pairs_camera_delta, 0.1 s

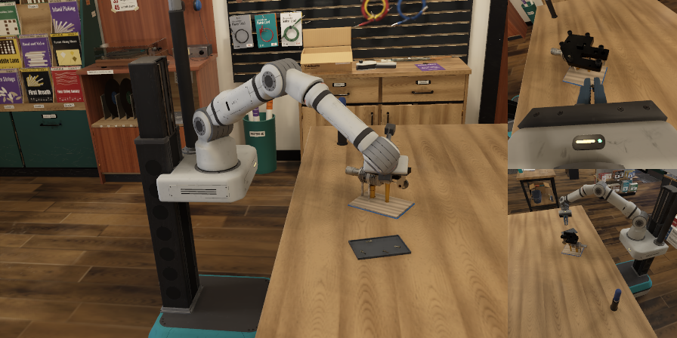R 385 6 1436, 33 18 93, 94 6 -35, 6. Base. Camera 758, -7 -92 -38

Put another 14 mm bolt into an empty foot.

position x=+23 y=-26 z=+28 rotation rx=+13.0 ry=+6.1 rz=-2.9 grip=-6 | base forward=+0 left=+0 turn_left=+0.0
